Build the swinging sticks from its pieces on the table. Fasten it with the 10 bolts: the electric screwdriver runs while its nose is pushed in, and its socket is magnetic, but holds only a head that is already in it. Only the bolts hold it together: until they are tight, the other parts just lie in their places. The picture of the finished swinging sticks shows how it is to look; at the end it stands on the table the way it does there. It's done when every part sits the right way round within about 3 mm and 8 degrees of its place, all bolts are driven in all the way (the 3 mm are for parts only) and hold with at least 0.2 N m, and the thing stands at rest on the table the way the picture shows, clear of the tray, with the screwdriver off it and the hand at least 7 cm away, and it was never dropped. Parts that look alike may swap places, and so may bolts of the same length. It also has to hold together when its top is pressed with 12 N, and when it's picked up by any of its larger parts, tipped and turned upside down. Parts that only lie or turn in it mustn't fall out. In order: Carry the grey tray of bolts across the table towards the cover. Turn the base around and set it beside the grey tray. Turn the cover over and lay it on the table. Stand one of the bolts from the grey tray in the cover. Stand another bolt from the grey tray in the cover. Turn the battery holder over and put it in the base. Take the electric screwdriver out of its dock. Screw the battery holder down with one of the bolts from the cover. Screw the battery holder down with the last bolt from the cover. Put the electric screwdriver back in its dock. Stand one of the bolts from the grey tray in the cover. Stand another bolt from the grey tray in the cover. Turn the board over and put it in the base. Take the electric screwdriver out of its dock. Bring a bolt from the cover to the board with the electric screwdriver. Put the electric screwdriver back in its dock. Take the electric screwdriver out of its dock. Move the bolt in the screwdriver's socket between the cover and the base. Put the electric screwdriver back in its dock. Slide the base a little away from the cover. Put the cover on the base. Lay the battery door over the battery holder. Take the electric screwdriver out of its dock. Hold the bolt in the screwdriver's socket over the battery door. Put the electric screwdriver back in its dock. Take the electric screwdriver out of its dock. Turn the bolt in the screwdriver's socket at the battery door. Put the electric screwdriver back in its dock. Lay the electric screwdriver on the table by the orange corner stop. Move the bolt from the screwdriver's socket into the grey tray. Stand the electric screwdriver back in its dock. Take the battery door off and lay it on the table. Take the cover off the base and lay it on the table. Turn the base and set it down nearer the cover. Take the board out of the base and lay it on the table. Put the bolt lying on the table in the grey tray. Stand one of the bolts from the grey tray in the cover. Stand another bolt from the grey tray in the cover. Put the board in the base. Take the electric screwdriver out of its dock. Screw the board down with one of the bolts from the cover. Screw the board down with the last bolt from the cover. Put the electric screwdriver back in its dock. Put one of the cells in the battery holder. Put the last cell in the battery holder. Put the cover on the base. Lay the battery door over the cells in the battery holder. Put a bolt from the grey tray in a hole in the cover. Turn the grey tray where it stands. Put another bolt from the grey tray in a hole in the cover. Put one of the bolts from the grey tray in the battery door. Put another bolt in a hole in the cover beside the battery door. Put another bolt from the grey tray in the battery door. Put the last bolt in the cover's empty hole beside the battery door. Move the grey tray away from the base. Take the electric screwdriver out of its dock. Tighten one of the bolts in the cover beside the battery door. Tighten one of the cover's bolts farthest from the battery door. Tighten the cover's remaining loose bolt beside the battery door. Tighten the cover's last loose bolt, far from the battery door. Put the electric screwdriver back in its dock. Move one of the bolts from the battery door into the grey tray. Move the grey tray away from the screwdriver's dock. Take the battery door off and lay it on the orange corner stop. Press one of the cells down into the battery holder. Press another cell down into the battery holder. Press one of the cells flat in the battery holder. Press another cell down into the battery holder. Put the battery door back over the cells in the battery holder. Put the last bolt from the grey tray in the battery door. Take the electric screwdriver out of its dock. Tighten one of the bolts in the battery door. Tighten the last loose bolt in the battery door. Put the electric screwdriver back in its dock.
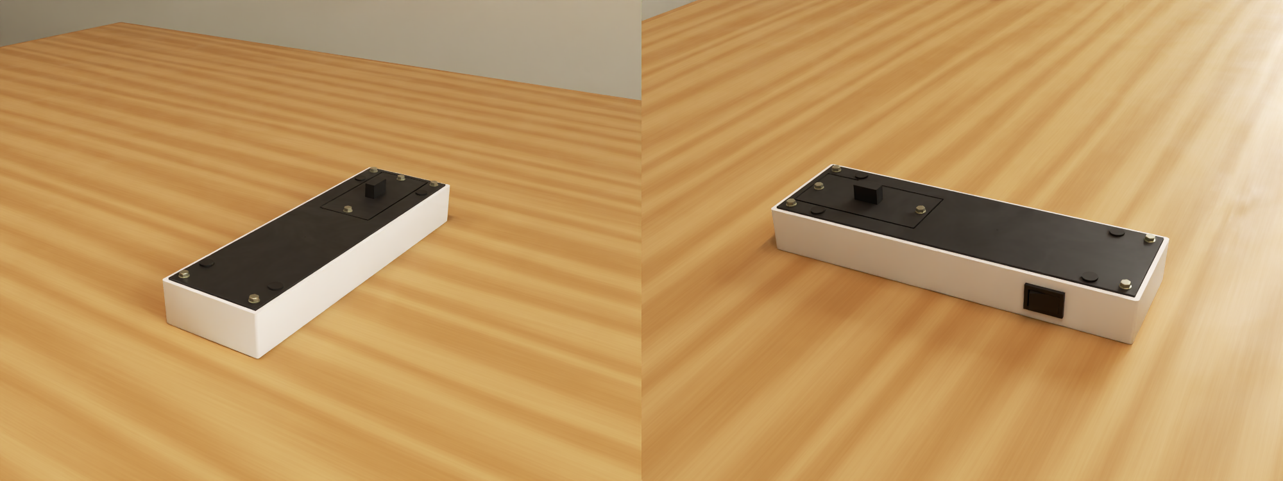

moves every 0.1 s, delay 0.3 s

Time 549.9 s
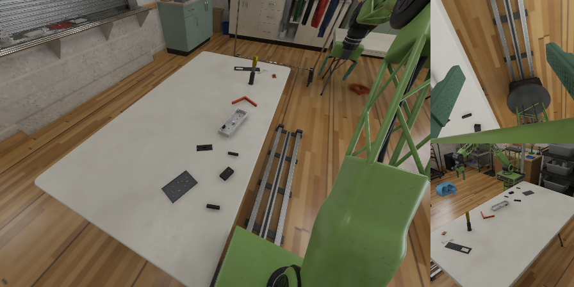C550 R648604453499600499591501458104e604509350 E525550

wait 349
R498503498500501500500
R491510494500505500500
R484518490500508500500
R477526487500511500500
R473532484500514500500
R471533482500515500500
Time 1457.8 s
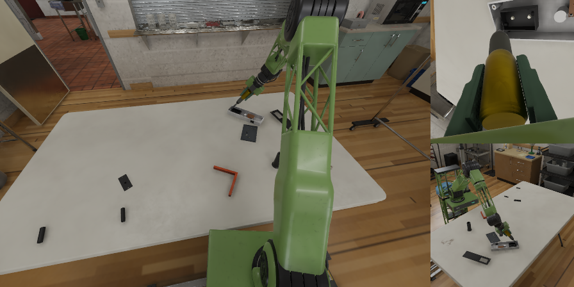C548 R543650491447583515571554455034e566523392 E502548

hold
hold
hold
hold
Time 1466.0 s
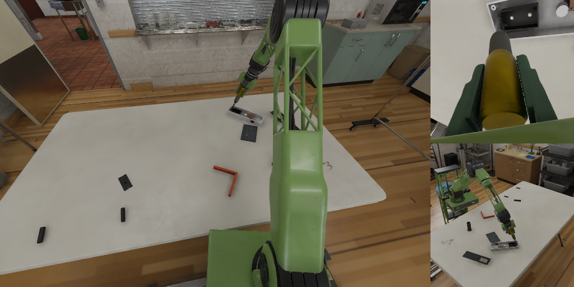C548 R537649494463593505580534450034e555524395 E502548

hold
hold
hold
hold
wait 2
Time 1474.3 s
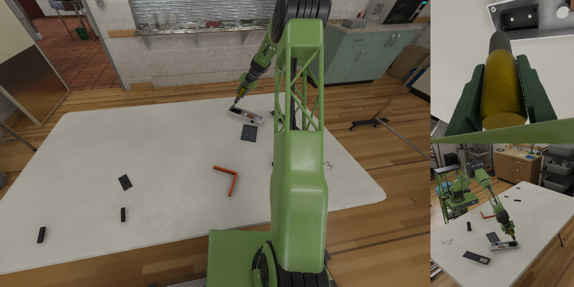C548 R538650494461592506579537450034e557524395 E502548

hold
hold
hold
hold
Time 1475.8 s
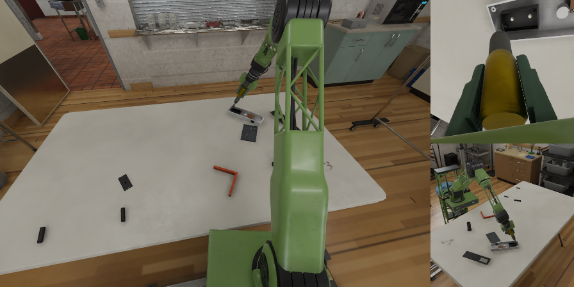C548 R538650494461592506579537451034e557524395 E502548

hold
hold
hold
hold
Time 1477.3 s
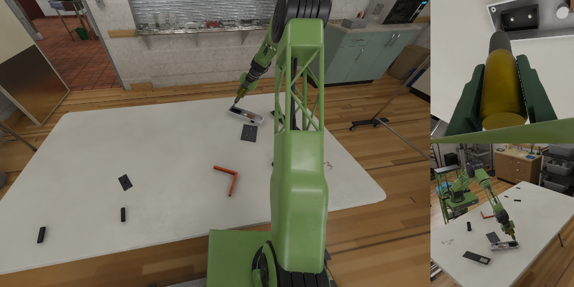C548 R538650494461592506579537450034e557524395 E502548

hold
hold
hold
hold
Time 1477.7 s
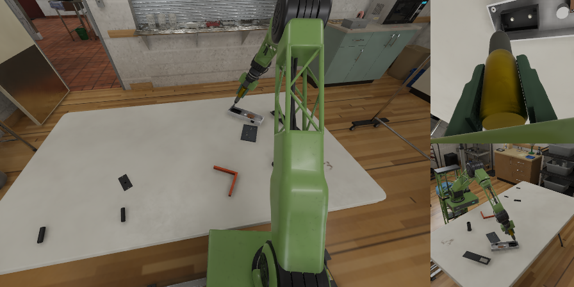C548 R538650494461592506579537450034e557524395 E502548

R501501499500500500500
R502501498501500502500
R503501498
hold
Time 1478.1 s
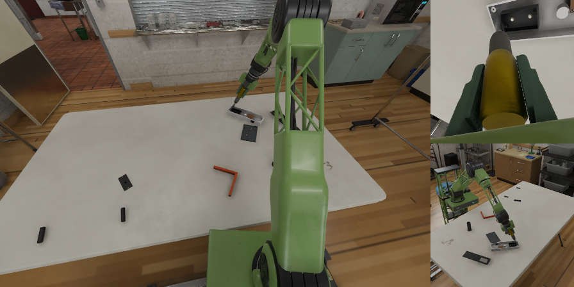C548 R538650494461592506579537450034e557524395 E502548

hold
hold
hold
hold
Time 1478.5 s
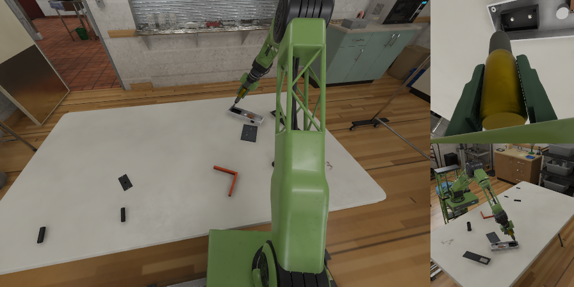C548 R539650494459591507578539451034e558524394 E502548

hold
hold
hold
hold
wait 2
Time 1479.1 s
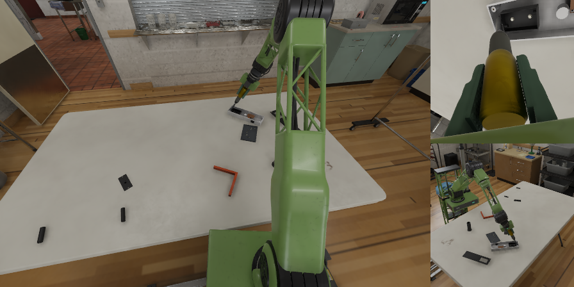C548 R539650494459591507578539451034e558524394 E502548

hold
hold
hold
hold
hold
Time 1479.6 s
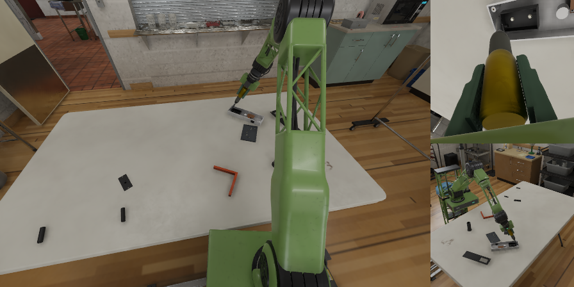C548 R539650494459591507578539451034e558524394 E502548

hold
hold
R501502499500500500500
R503502498501500501500
R503501498501500501500
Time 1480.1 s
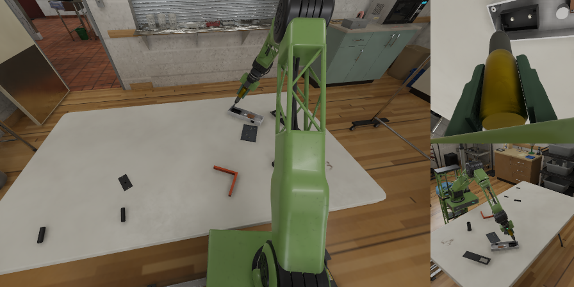C548 R539650494459591507578539451034e558524394 E502548

hold
hold
hold
hold
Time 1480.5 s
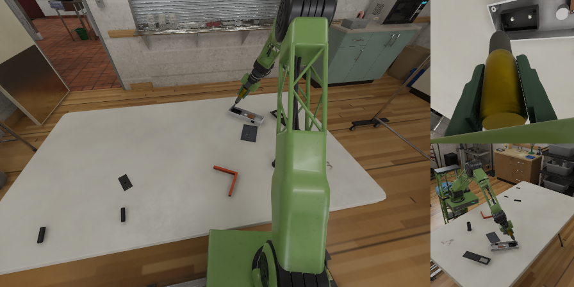C548 R540650493457590509577541452034e559523394 E502548

hold
hold
hold
hold
hold
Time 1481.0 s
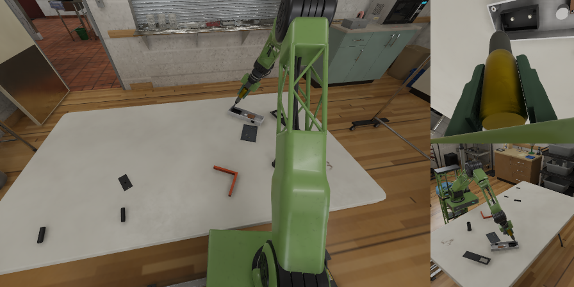C548 R540650493457590509577541452034e559523394 E502548

hold
hold
hold
hold
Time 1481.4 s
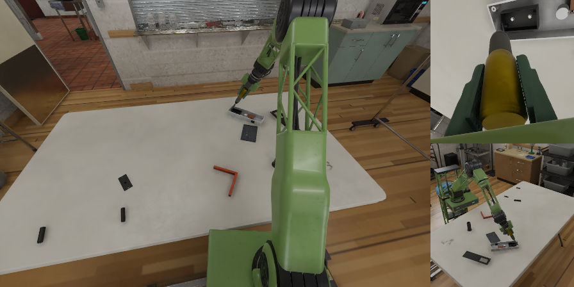C548 R540650493457590509577541452034e559523394 E502548

hold
hold
hold
hold
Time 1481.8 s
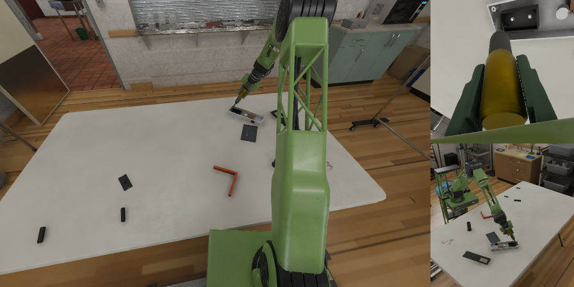C548 R540650493457590509577541452034e559523394 E502548

R501502500500500500500
R502502499501500502500
R502502499
hold
R501502500
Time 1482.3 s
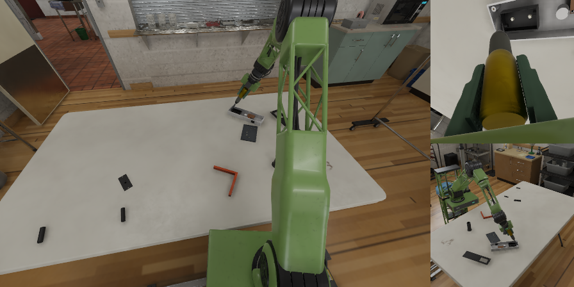C548 R540650493457590509577542452034e560523394 E502548

hold
hold
hold
hold
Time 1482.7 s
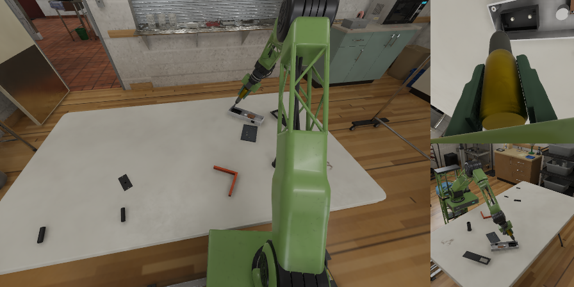C548 R540650493455589510576543452034e560523394 E502548

hold
hold
hold
hold
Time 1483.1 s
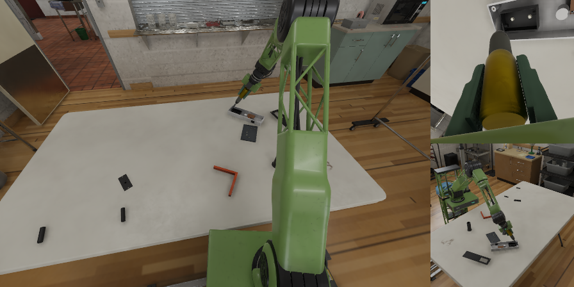C548 R540650493455589510576544452034e561523394 E502548

hold
hold
hold
hold
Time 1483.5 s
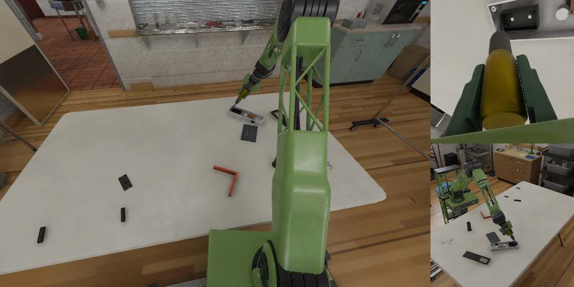C548 R540650493455589510576544452034e561523394 E502548

hold
hold
hold
hold
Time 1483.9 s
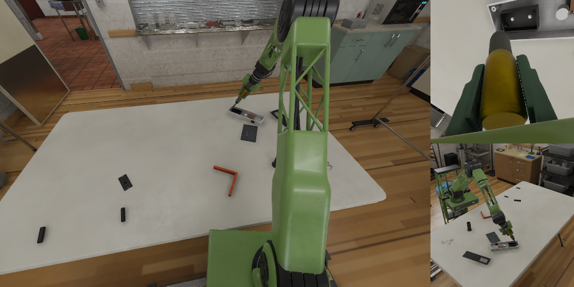C548 R540650493455589510576544452034e561523394 E502548

hold
hold
hold
hold
hold
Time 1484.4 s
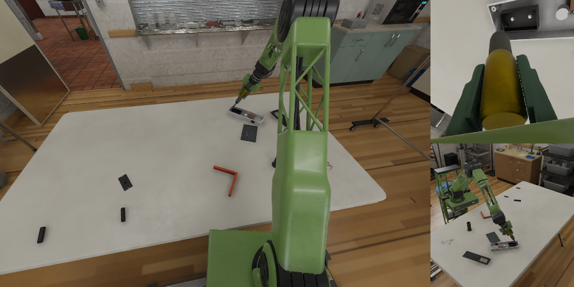C548 R540650493455589510576544452034e561523394 E502548

hold
hold
hold
hold
hold
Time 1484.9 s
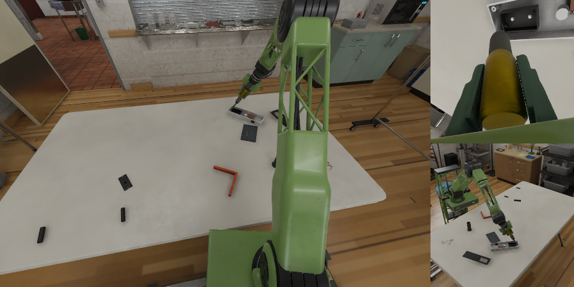C548 R540650493455589510576544452034e561523394 E502548

hold
hold
hold
hold
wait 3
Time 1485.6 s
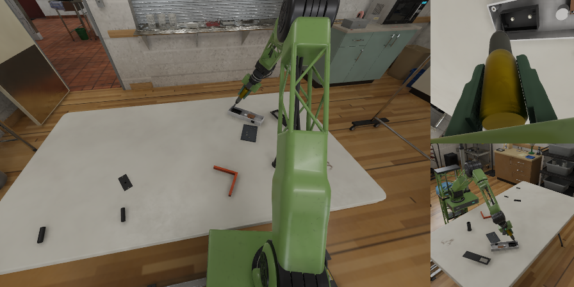C548 R540650493455589510576544452034e561523394 E502548

hold
hold
hold
hold
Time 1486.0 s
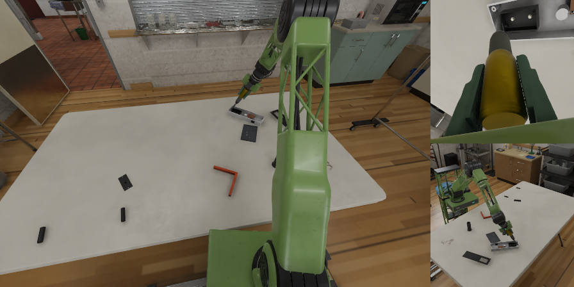C548 R540650493455589510576544452034e561523394 E502548

hold
hold
R500502500500500500500
hold
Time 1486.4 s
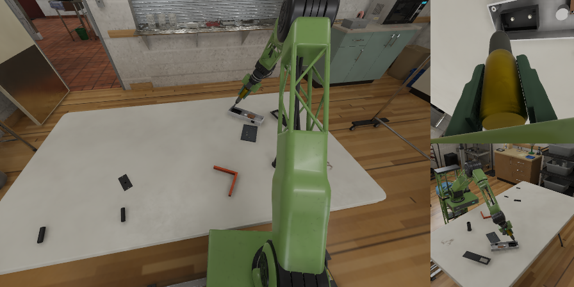C548 R540650493455589510576544452034e561523394 E502548

R500501500
hold
hold
hold
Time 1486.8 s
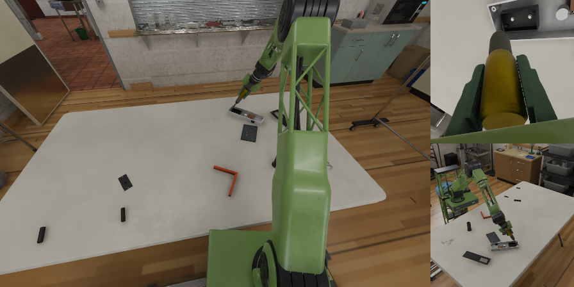C548 R540650493455589510576544452034e561523394 E502548

hold
hold
hold
hold
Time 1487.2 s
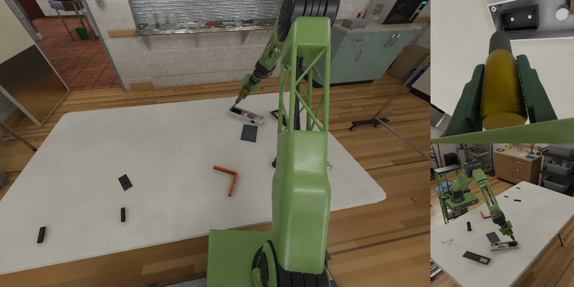C548 R540650492455589510576544452034e561523394 E502548

hold
hold
hold
hold
hold
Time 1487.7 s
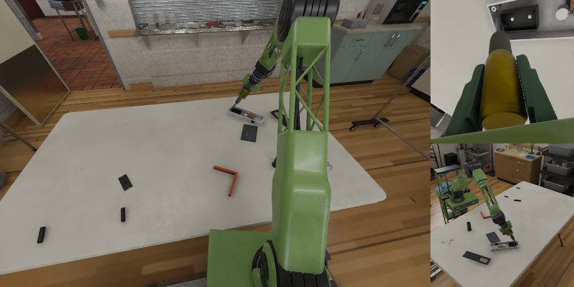C548 R540650492455589510576544452034e561523394 E502548

hold
hold
hold
hold
hold
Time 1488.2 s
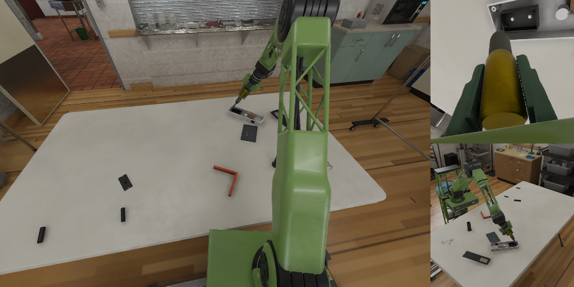C548 R540650492455589510576544452034e561523394 E502548

hold
hold
hold
hold
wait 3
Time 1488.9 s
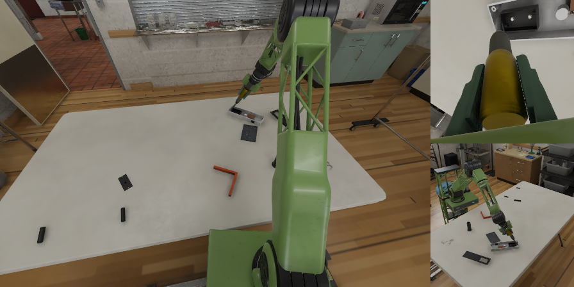C548 R540650492455589510576544452034e561523394 E502548

hold
hold
hold
hold
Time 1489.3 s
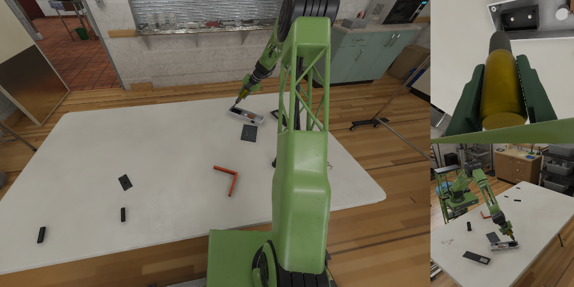C548 R540650492455589510576544452034e561523394 E502548

hold
hold
hold
hold
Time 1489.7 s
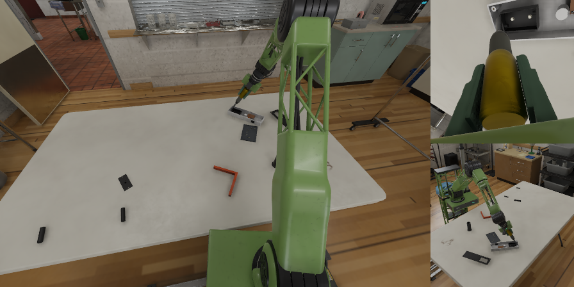C548 R540650492455589510576544452034e561523394 E502548

hold
hold
hold
hold
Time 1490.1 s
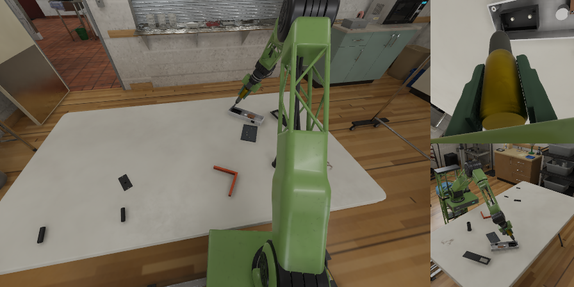C548 R540650492455589510576544452034e561523394 E502548

hold
hold
hold
R499500501499500499500
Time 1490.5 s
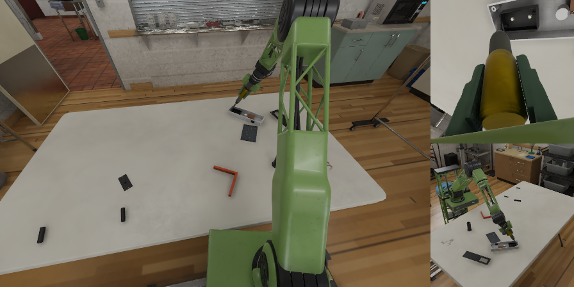C548 R540650492455589510576544452034e561523394 E502548

hold
R498500501
R499500501499500499500
R499499502
